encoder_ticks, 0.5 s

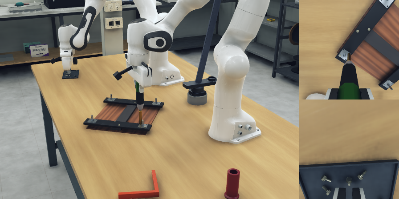R joints -53 35 16 122 -21 25 -182, 512 -689 25, 0 0 -100, -32 -95 0, 9. L joints 20 -19 10 161 5 37 26, 379 180 200, 1 0 -100, 0 -100 0, 30. Camera 908 1616 789, -34 -86 -39, -93 38 -1
1440,2446,2225,3441,1807,2334,-24,9,2277,1832,2166,3881,2109,2473,2341,30

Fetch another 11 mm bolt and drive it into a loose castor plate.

1438,2459,2225,3435,1796,2328,-42,10,2277,1836,2166,3887,2110,2459,2340,0
